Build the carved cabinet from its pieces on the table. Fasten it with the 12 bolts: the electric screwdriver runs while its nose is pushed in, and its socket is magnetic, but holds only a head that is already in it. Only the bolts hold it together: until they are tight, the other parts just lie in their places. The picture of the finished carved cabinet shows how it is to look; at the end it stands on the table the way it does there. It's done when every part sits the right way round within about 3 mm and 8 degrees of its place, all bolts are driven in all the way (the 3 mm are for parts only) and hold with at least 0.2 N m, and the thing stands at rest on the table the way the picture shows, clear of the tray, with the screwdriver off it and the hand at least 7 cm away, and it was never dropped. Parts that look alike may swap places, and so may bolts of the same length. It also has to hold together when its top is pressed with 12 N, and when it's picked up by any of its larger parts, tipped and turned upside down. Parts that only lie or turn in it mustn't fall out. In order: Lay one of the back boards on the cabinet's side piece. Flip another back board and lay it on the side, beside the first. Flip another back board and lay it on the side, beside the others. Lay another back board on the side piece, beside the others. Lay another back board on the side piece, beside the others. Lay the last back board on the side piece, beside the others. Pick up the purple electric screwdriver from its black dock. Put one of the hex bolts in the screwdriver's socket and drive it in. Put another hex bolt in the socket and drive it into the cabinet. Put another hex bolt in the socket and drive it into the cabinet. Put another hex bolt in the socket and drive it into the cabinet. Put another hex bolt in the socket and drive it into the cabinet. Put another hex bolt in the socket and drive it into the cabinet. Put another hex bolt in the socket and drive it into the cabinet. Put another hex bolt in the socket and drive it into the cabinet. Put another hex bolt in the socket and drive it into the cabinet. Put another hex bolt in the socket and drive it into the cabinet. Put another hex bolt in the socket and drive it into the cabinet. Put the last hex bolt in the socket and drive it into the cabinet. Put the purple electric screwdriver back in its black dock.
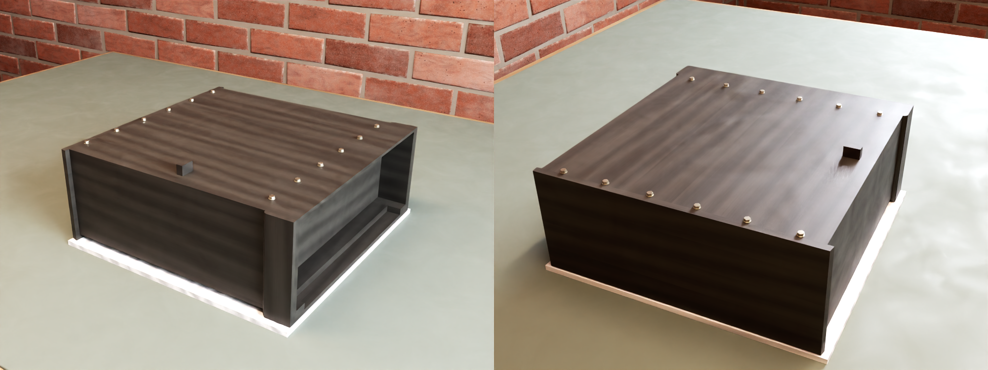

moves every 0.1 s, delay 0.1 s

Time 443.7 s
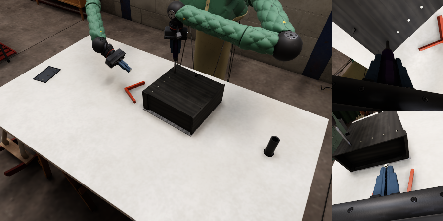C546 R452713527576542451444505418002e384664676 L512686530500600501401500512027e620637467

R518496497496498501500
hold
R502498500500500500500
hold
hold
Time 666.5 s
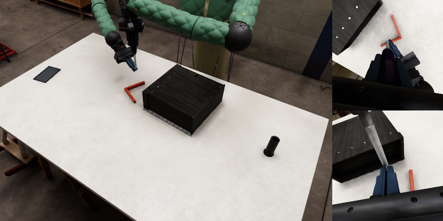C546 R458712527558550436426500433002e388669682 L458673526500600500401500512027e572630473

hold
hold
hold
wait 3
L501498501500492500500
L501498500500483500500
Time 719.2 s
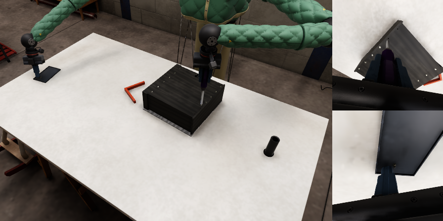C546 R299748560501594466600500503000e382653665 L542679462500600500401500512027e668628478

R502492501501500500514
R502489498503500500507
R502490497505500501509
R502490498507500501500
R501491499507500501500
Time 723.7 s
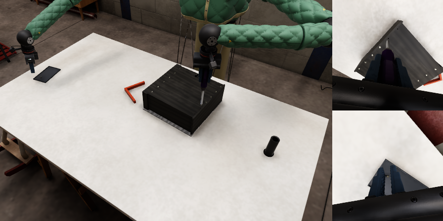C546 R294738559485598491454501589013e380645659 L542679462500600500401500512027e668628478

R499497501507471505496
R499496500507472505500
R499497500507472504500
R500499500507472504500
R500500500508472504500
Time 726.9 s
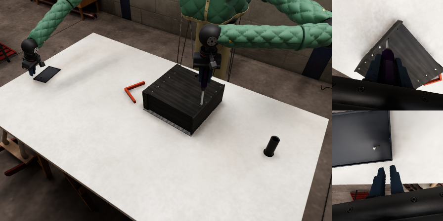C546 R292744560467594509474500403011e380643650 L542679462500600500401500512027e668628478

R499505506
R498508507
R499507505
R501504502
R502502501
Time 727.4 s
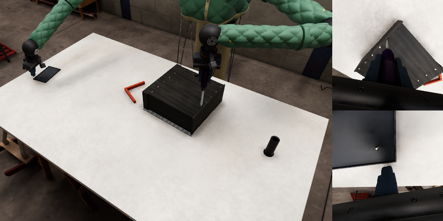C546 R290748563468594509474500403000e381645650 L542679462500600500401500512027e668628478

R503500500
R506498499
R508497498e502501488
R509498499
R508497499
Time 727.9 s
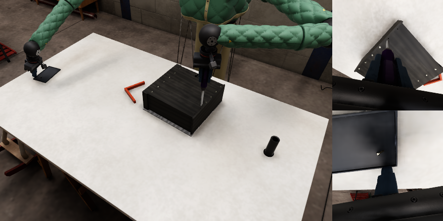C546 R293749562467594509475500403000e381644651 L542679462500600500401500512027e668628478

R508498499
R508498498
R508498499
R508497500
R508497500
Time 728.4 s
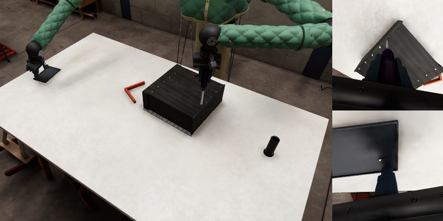C546 R296749561467594509474500403000e380643652 L542679462500600500401500512027e668628478

R507497499
R507497499
R506495499
R503492499
R499488500500500500514
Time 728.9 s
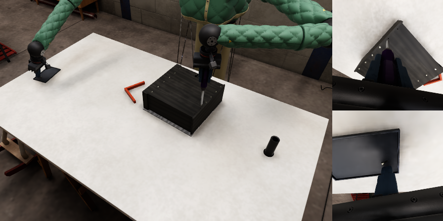C546 R298748561467594509474500403000e380643653 L542679462500600500401500512027e668629478

R498485501500500500509
R498486502
hold
hold
hold
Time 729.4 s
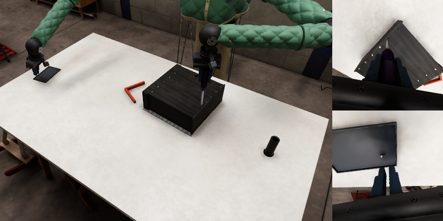C546 R297744561468594509474500403008e379641654 L542679462500600500401500512027e668629478

hold
hold
hold
hold
hold
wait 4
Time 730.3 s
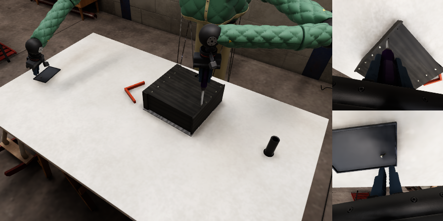C546 R297744561468594509474500403008e379641654 L542679462500600500401500512027e668629478

hold
hold
hold
hold
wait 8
L501499500
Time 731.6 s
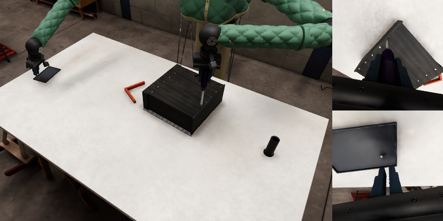C546 R297744561468594509474500403008e379641654 L542679462500600500401500512027e668629478

L500501498
L500503497
L500502497
L501501498
hold
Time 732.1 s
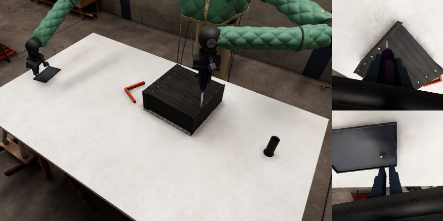C546 R297744561468594509474500403008e379641654 L541681461500600500401500512027e667629477

L502499500
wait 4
L501498501
hold
hold
hold
L502500500
L502502499
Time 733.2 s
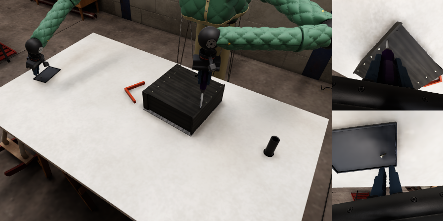C546 R297744561468594509474500403008e379641654 L541681461500600500401500512027e667629477

L502502499
L501500499
L501499500
L501499501
hold
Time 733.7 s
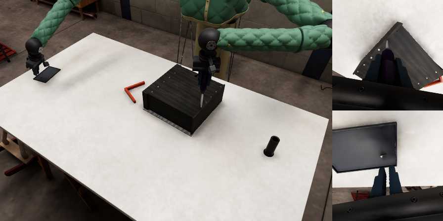C546 R297744561468594509474500403008e379641654 L541683460500600501401500512027e667630477

L501499501
hold
hold
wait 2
L502500501
L501502501
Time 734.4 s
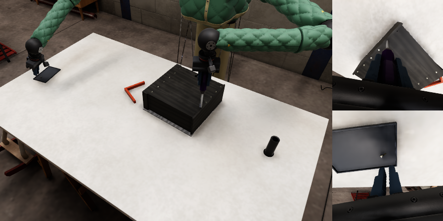C546 R297744561468594509474500403008e379641654 L541683461500600500401500512027e667630477

L501503501
L501503501
L501505501
L502506500e495502498
hold
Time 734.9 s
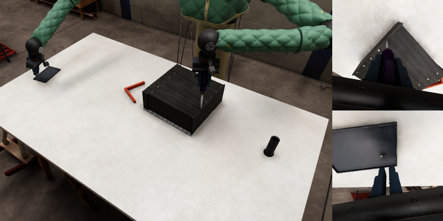C546 R297744561468594509474500403008e379641654 L541684461500600500401500512027e667631477

L502504501
L501503501
hold
hold
L502504500
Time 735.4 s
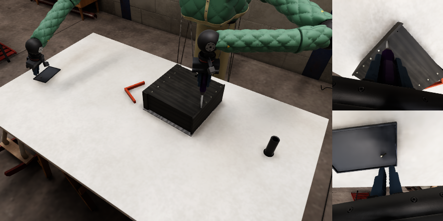C546 R297744561468594509474500403008e379641654 L541685461500600500401500512027e667630477

hold
hold
hold
L502504500
hold
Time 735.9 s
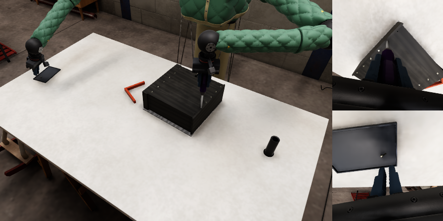C546 R297744561468594509474500403008e379641654 L541685461500600500401500512027e667630477

L502504501
hold
L501504501
hold
L502505500
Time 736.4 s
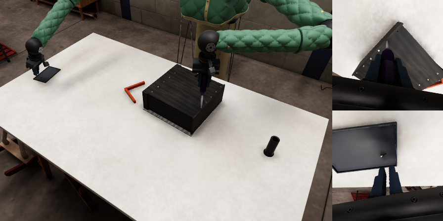C546 R297744561468594509474500403008e379641654 L541685461500600500401500512027e667630477

hold
L502504501
L501504501
L501504501
hold
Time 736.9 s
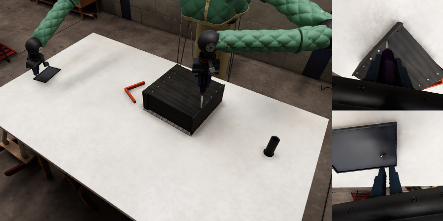C546 R297744561468594509474500403008e379641654 L541685461500600500401500512027e667630477

hold
L502504501
hold
hold
L502504500
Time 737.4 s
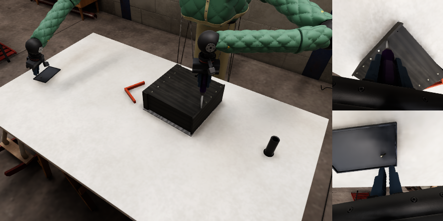C546 R297744561468594509474500403008e379641654 L541685461500600500401500512027e667630477

hold
hold
L501504501
hold
L502504501
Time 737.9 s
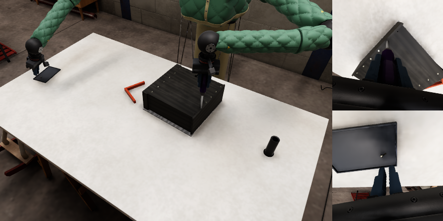C546 R297744561468594509474500403008e379641654 L541686461500600500401500512027e667630477

hold
hold
hold
hold
hold
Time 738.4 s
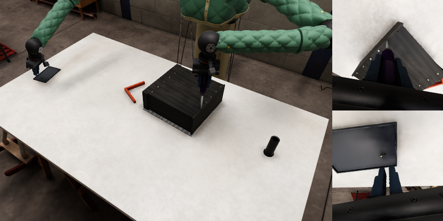C546 R297744561468594509474500403008e379641654 L541686461500600500401500512027e667630477

hold
hold
hold
hold
hold
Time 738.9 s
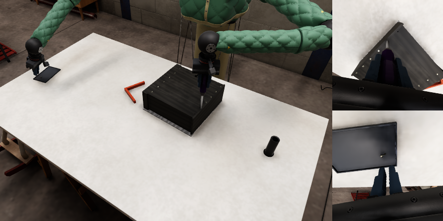C546 R297744561468594509474500403008e379641654 L541686461500600500401500511027e667630477

L502504501
L502505501
hold
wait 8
L502502501
L502497501
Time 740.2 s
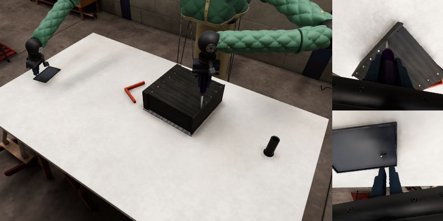C546 R297744561468594509474500403008e379641654 L541686461500600500401500512027e667631477

L502491501
L502486500
R502497501 L502481501
L501481502
L501486502
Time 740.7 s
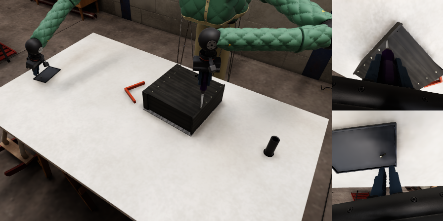C546 R297744561468594509474500403008e379641655 L541681460500600500401500512027e667629477

hold
hold
hold
hold
hold
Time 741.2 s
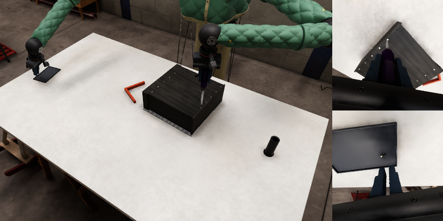C546 R297744561468594509474500403008e379641655 L541678461500600500401500512027e667628477

R503493501499500499500
R506486501499500496510
R510480503498500493500
R516479504498500491536
R518481507498500491500
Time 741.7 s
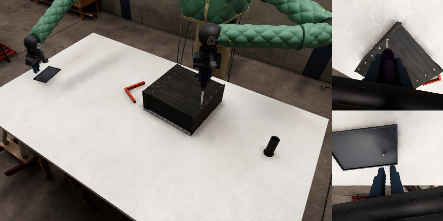C546 R300739561474596507474500403022e379639657 L541678461500600500401500512027e667628477

R518483507498500491536
R517486508498500491500
R517486509498500491530
R517486509497500491500
R518486508497500491510
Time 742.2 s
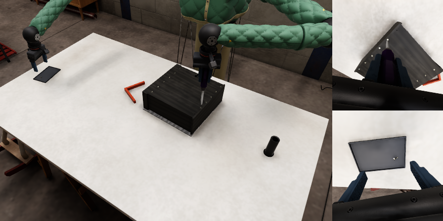C546 R308732565489599503475500403095e378636666 L541678461500600500401500512027e667628477

R517487507498500492500
R516488506499500493500
R511491505
R507495502499500498500
hold
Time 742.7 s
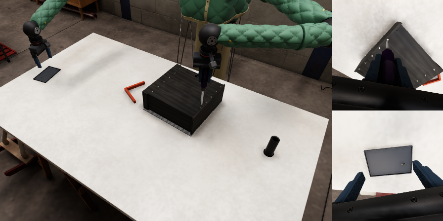C546 R315727568500600500474500403100e378634673 L541678461500600500401500512027e667628477

R501498501
hold
hold
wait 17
R501493500500501500500
R501485500500502500500
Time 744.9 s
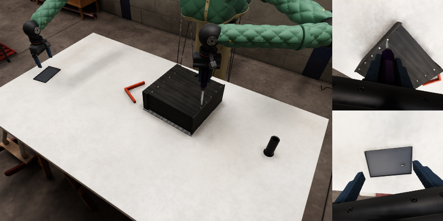C546 R315727568501600499474500403100e378634673 L541678461500600500401500512027e667628477

R501481500500508500495
R501485500499517500500
R501490500499524500490e500498491
R501491500499528500500
R500489499499529500494
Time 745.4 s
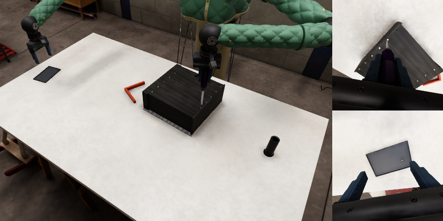C546 R315721568501600498450499413089e378632675 L541678461500600500401500512027e667628477

R499491499498529500500
R498491499498529500494
R499492499498529500500
R498494498498529499495
R497496497498530499500
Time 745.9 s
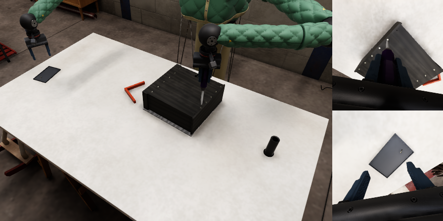C546 R314717567499600495413497450072e378631676 L541678461500600500401500512027e667628477

R497499496498530499494
R497500496498529499500
R496501496498529499494e499503483
R496501496498530498500
R497502496498530498495
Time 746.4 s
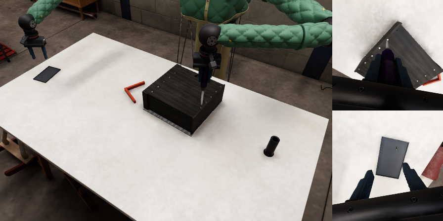C546 R311718564499600492400499501060e378631674 L541678461500600500401500512027e667628477

R498504497498530498500
R498504497498530498494
R497504498498529498500
R498504498498529498494
R499504498498529498500
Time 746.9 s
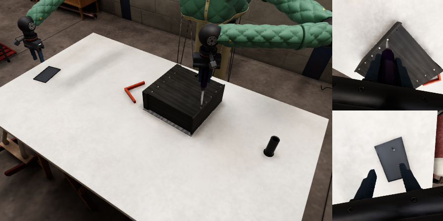C546 R309721563498599490414504551043e378633672 L541678461500600500401500512027e667628477

R499505497498530498494
R498505497498529497500
R498505498498529497495e500505484
R497504499498529497500
R498504499498529497494
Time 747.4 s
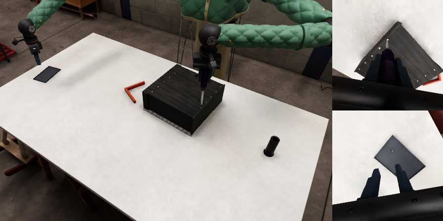C546 R308724561498599488447509584032e378635670 L541678461500600500401500512027e667628477

R499504498498530497500
R499505498498529497494
R498505498497529496500
R498505498497529496494
R499505497498529496500
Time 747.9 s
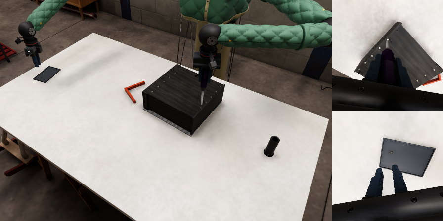C546 R306728560497599485503515599014e378636669 L541678461500600500401500512027e667628477

R499505497498529496497
R499505498497529496500
R499504499497529496500
R499505499497529495500e501505484
R499505499498529495500
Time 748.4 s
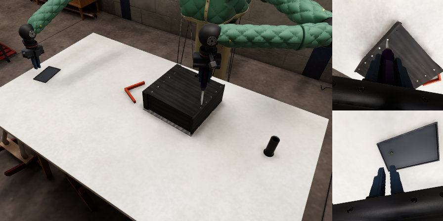C546 R305732558496598482553517583011e378638668 L541678461500600500401500512027e667628477

R499505499498529495500
R500505500498530495503
R500505500497529495500
R500504499497529495500
R500505499497529494500
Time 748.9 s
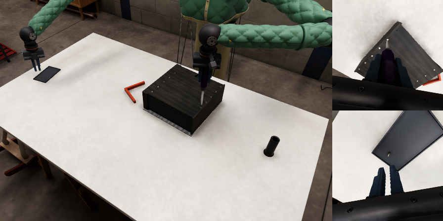C546 R303736558496598480588513545014e379639666 L541678461500600500401500512027e667628477

R500504498497529494495
R500505498497529494500
R500506498497527494500
R501507499498525495500
R501508499498520496500
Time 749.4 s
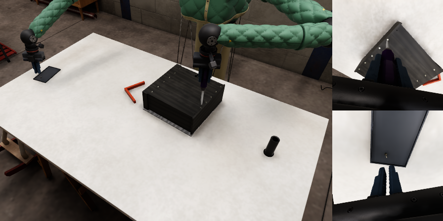C546 R303740557496597477600504497008e379642665 L541678461500600500401500512027e667628477

R500510499499513497500
R499508501499506499500
hold
R501499501
R502498500500500500500
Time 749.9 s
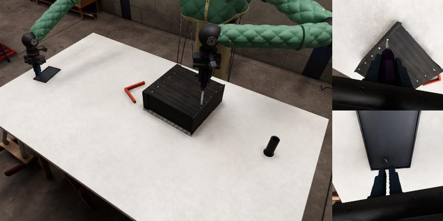C546 R302744557495597477598500480008e380644663 L541678461500600500401500512027e667628477

hold
hold
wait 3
R502499501500497500500
R502501501500493500500
R502504500500491500500
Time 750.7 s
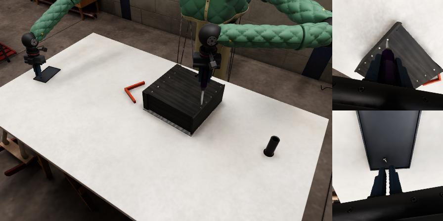C546 R302745557496597477598500482008e380645663 L541678461500600500401500512027e667628477

R502505500500490500500
R501507500500492501500
R501507501500496501500
R502506501
R502503501500500500500
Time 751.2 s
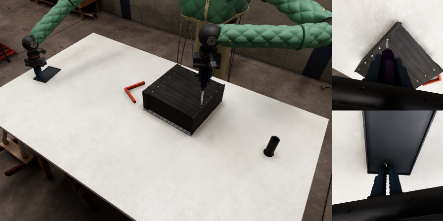C546 R302749557499597476600500495008e380647660 L541678461500600500401500512027e667628477

hold
R501500500
hold
R502499501
hold
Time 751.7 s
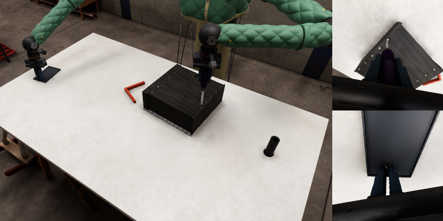C546 R302750557499597476600500495007e381648660 L541678461500600500401500512027e667628477

hold
hold
R502499500500500500493
hold
hold
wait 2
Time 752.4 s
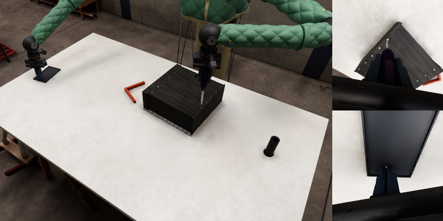C546 R302750557499597476600500495002e381648660 L541678461500600500401500512027e667628477

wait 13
R504496500 L500495502
R511488499 L494488506
R519481498499497500500 L486482513
R528478497498490501500 L476480521
R536480494497483501500e498491511 L468481527e462497486
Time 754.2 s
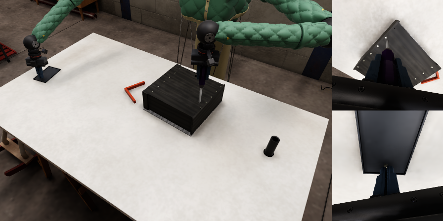C546 R306747556499597476600500496002e380646664 L538675463500600500401500512027e664627476

R541482491496477502500 L461483532
R542485490495473502500 L460487533
R542486491493470503500 L458491535
R539487493493471503500 L459492534e449501489
R538488494492471504500 L458492535
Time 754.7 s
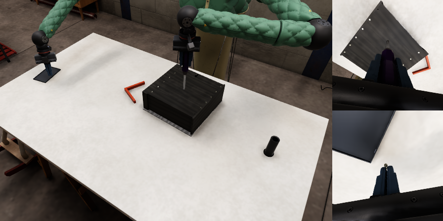C546 R325739552506595469593506535002e379641674 L519668479500600500401500512027e644626470

R539488492491471505500 L458491535
R540490495491471505500 L459493536e445501494
R540489494491472505500 L460491537
R539487493490472506500 L461492538
R539489493489473506500 L462494538
